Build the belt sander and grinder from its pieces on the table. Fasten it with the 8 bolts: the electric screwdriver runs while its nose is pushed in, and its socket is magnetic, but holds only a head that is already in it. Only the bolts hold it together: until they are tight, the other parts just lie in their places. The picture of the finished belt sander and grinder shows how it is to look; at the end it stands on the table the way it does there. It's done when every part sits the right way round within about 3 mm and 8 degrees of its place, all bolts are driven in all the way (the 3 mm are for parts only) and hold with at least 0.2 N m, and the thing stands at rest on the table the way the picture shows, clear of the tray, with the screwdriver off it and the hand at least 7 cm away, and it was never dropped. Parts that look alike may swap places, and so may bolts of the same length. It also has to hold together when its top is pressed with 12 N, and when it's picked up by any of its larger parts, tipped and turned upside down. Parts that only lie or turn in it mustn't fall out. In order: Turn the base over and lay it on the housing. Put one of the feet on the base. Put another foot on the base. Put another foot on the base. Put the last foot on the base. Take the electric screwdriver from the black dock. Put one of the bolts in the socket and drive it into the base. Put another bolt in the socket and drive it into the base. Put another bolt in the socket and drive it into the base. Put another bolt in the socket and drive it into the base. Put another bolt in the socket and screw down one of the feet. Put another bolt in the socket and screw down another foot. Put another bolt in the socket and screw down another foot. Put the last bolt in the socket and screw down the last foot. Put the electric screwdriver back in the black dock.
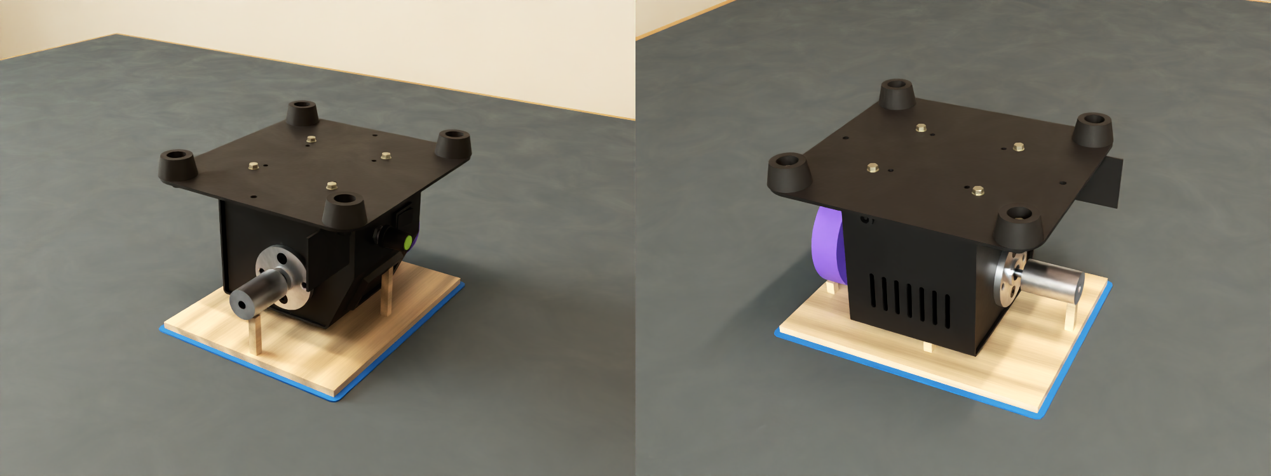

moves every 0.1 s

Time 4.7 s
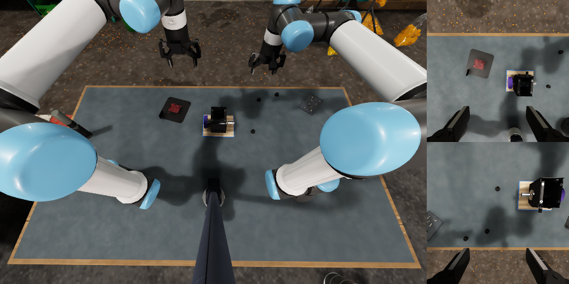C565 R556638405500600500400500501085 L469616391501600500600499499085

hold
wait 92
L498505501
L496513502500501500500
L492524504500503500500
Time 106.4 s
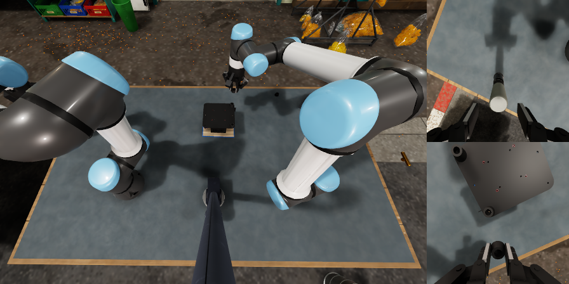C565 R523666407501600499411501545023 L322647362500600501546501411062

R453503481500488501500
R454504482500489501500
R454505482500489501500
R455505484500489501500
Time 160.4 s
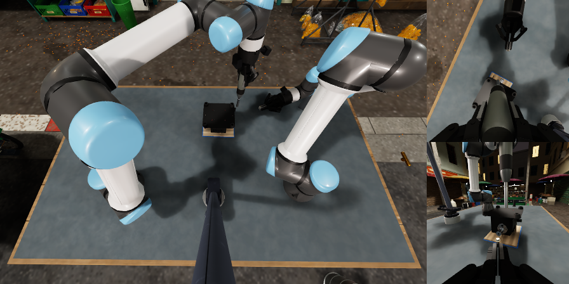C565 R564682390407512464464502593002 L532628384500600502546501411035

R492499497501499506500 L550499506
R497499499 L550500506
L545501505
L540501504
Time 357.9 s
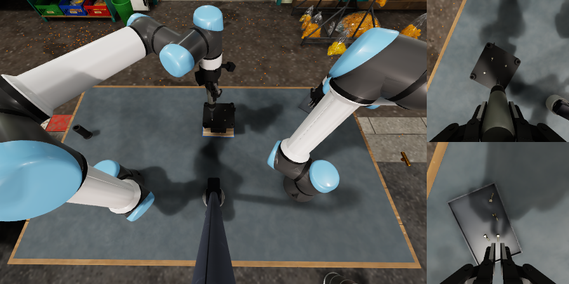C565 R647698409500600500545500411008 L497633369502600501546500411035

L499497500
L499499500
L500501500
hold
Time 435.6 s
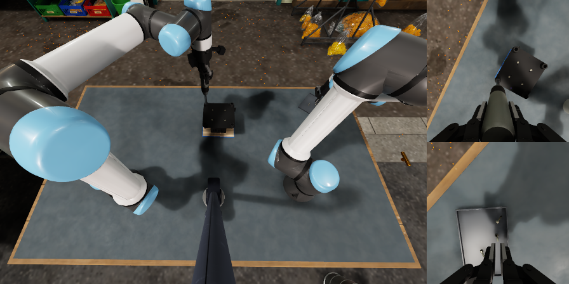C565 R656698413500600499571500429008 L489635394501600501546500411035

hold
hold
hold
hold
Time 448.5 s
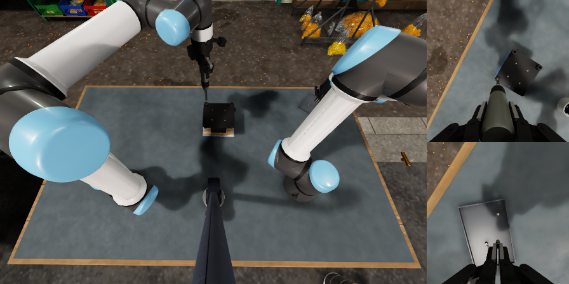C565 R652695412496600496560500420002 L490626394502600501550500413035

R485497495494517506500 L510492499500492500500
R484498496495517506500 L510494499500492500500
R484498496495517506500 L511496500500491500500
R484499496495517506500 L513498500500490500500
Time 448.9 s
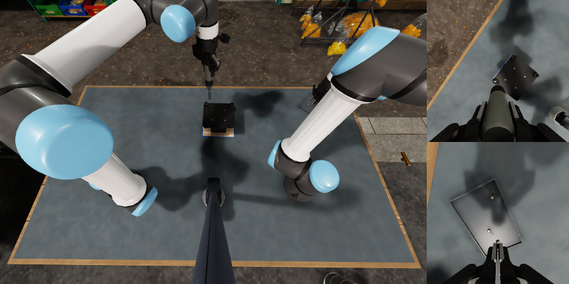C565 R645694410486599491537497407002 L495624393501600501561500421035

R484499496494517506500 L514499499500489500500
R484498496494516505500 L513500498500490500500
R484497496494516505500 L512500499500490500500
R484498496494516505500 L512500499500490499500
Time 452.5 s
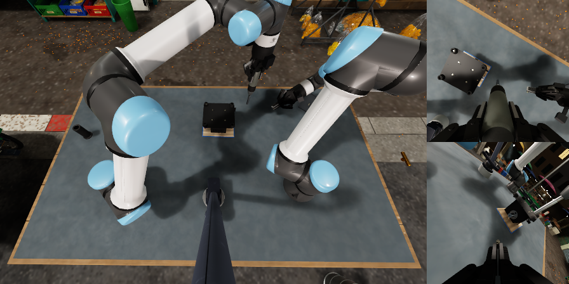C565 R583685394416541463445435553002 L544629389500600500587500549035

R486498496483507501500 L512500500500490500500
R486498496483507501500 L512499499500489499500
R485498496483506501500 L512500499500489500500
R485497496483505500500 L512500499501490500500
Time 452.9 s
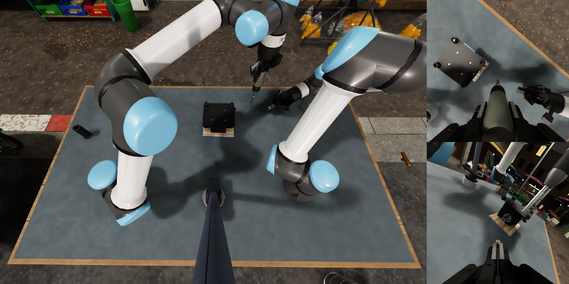C565 R576684392413531462451452573002 L549629389500600500578500563035

R485497495482505500500 L512501499500490500500
R485497496482505501500 L512500499500490500500
R485498496482505501500 L512500500500490500500
R485497497483504500500 L511500500500490500500
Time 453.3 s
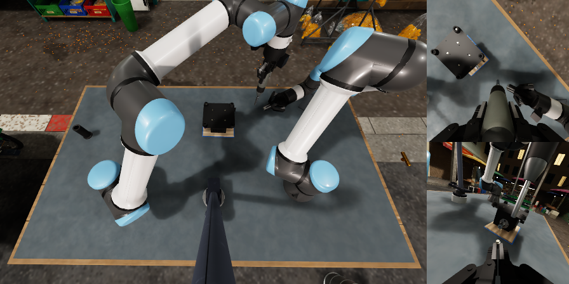C565 R570683390410520462457474586002 L554629389500600500567500574035

R485497497482504500500 L511500500500490499500
R485498498482504501500 L512501499500490500500
R487498497484504501500 L511500498500491500500
R489497497487503501500 L507502498500494500500
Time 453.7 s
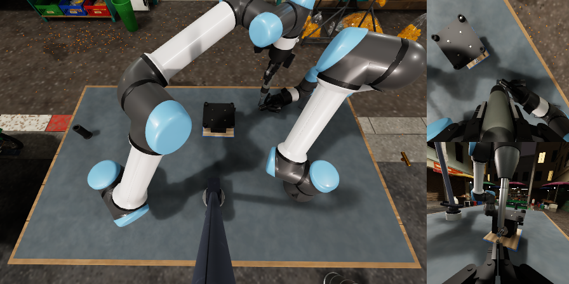C565 R563682389408510463462496592002 L559630388500600500556500583035

R493497498492502500500 L504502500500496500500
L503504500500497500500
L502503499
hold
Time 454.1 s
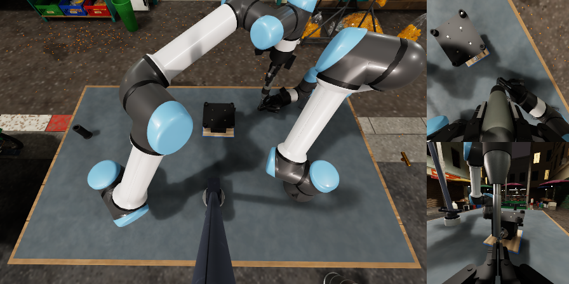C565 R562681389407509463463500593002 L560632388500600500554500584035

L500499500
hold
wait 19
L500501500
L500504500
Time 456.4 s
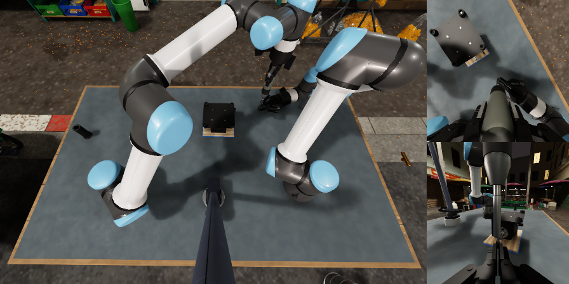C565 R562681389407509463463500593002 L560632388500600500554500584035

L500505500
L500504500
L499502500
R500499500
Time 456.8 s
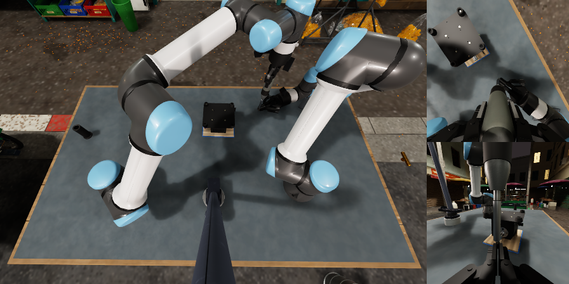C565 R562681389407509463463500593002 L560634388500600500554500584035

L499501499
L500501498
L502501498
L503501499
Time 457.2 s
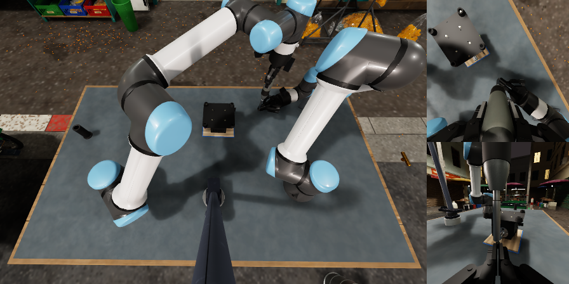C565 R562681389408509463463500593002 L560634387500600500554500584035

L503501501
L502501502
L500501503
L498501503
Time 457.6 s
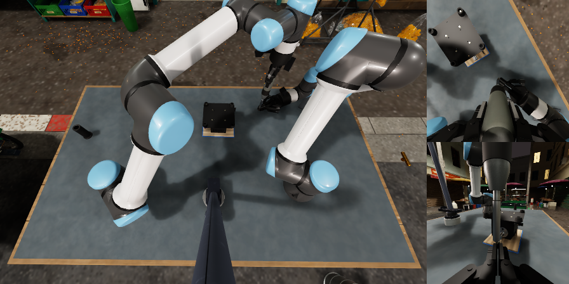C565 R562681389407509463463500593002 L560634388500600499554501584035

L497501501
L498501498
L499500497
L500501497
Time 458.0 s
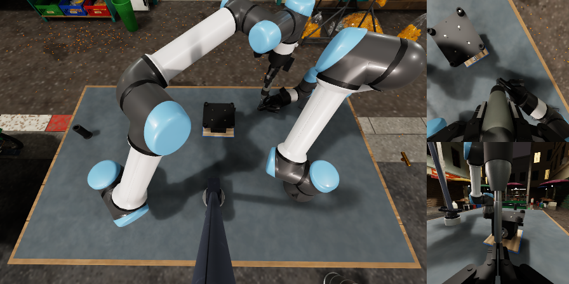C565 R562681389408509463463500593002 L560634388501600501554499584035

L501501498
L502500500
hold
hold
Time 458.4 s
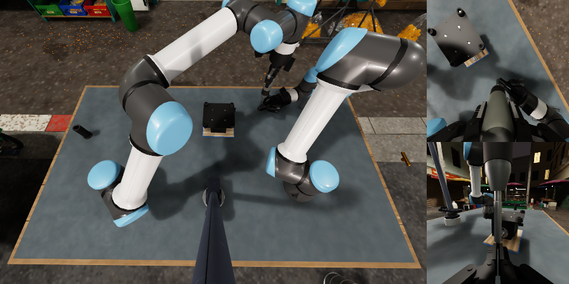C565 R562681389407509463463500593002 L560634388500600501554500584035

L500500499499513500500
L500500499499532500500
L500500499499544500500
L500501498499546500500
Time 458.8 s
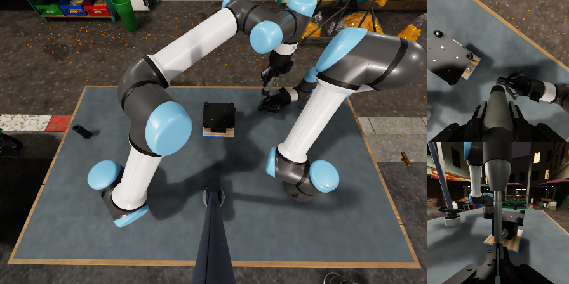C565 R562681389407509463463500593002 L560634388500600501587499549035

L500501498499546500500
L500500499499546500500
L500499500498546500500
L500499499499546500500
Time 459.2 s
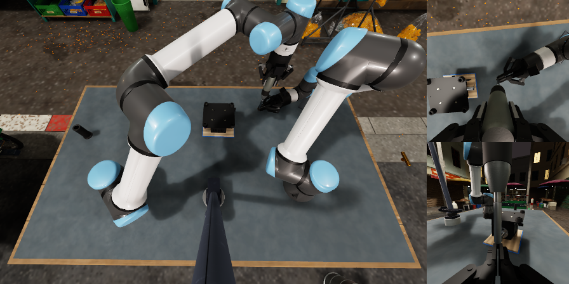C565 R562681389407509463463500593002 L560634388500600502599500490035

L500500499499546500500
L499500499499546500500
L499500500498546500500
L500500500499546500500
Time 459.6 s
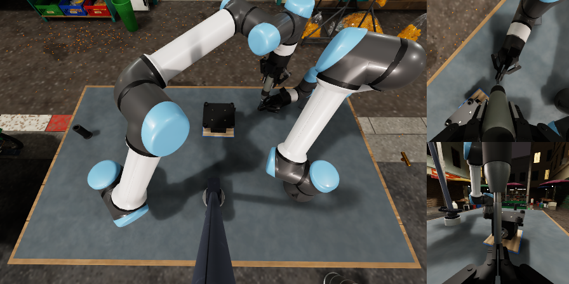C565 R562681389407509463463500593002 L560634388502600502563500423035

L500500500499532501500
L500499501499513500500
L499499501499503500500
hold
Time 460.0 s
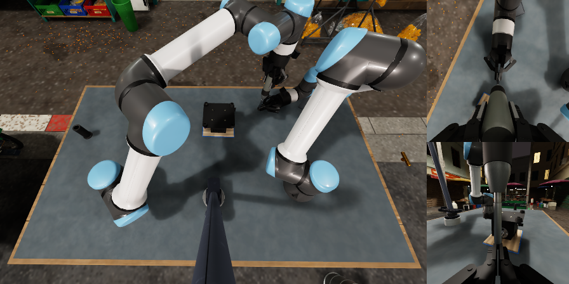C565 R562681389407509463463500593002 L560634388502600501546500411035

hold
hold
hold
hold
hold
hold
hold
hold
hold
hold
hold
hold
hold
hold
hold
hold
L500499500
L500498500
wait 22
L500498499
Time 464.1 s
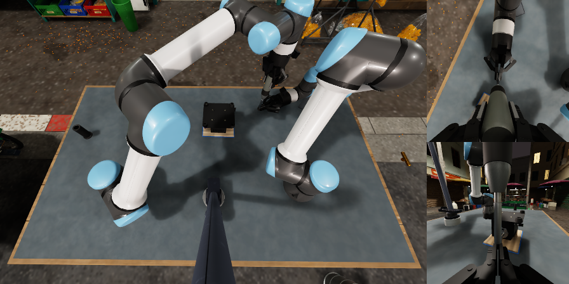C565 R562681389407509463463500593002 L560634388502600501546500411035

hold
hold
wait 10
L500499500
R500501500500500500514
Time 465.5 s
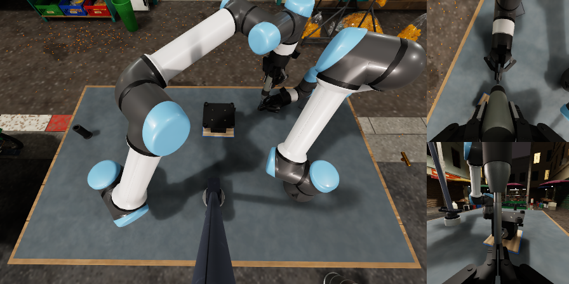C565 R562681389407509463463500593005 L560634388501600501546500411035

R500501500500500500503
R504500502
R510498505
R517498507503500500500 L497498499
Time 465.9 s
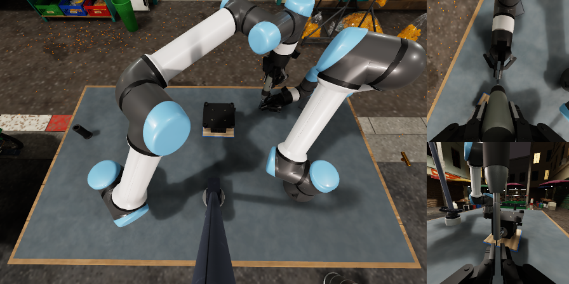C565 R565681390407509463463500593008 L560634388501600501546500411035

R521500507509498500500 L492495498
R521502506514496500500 L487492496
R517503505517496500500 L482494494
R513502503518496500500 L478495492
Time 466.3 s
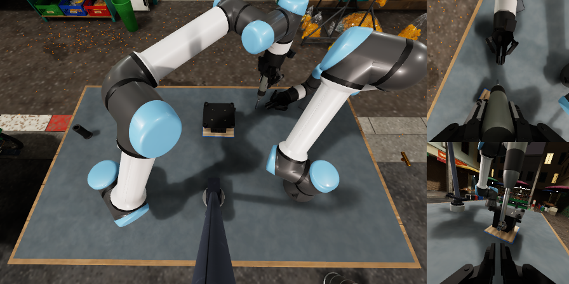C565 R573682393409516462460483590008 L555632386502600501546500411035

R512502503518496500500 L475496491
R512503504518496500500 L472495489
R512504503518495499500 L470495488
R512504502518495499500 L468494488
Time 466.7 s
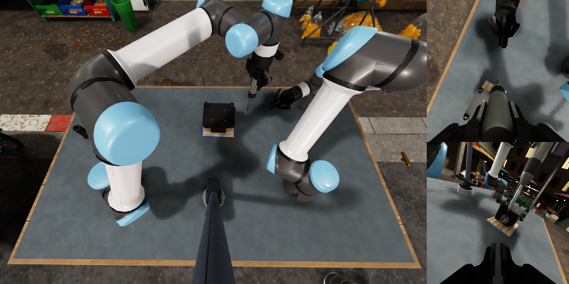C565 R579683394412528462453457577008 L541631381502600501546500411035

R512503503518495500500 L467494487
R513503503518494500500 L467494486
R513503503518494499500 L468495486
R512503504517494499500 L467495486
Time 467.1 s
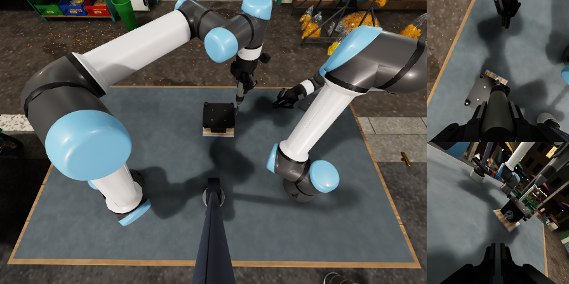C565 R585685396415538464448438559008 L527629375502600501546500411035

R512503504517493499500 L467495487
R512503504517492499500 L466495487
R511503504517492499500 L466495487
R511503503517492499500 L466495487
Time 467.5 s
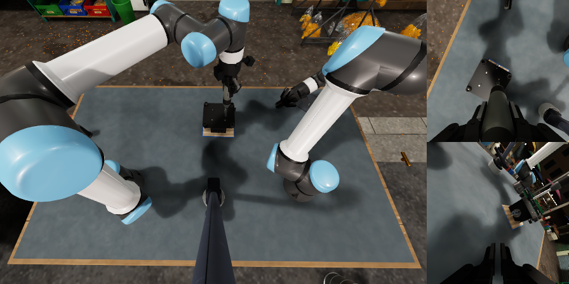C565 R590686397419547465442426535008 L512628369502600501546500411035

R512503503516492499500 L467497487
R513503503516491499500 L467498488
R513503503516490499500 L467499488
R513503504516490499500 L470499489
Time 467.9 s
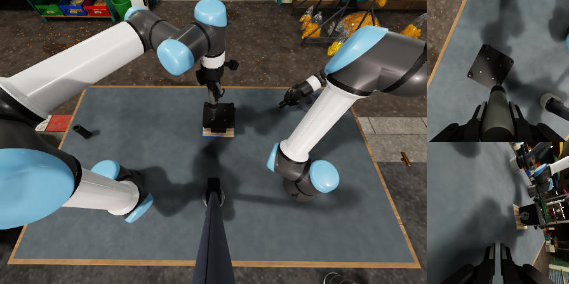C565 R595687399424556467438422507008 L497628364502600501546500411035

R513503504516490498500 L474499492
R513503504515490498500 L480499493
R513503503515489498500 L484501494
R513503503515489498500 L489503496
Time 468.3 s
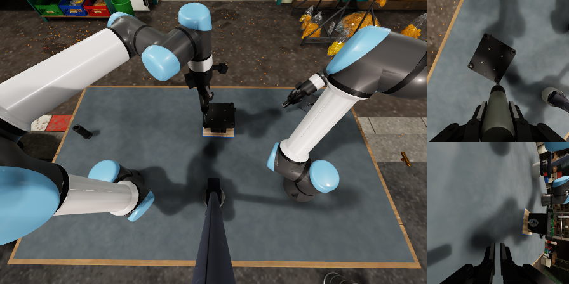C565 R601689400431565469438424479008 L489629361502600501546500411035

R513502503515488498500 L493504498
R513503503514488498500 L497503499
R512503503514488498500
R512502503513488498500
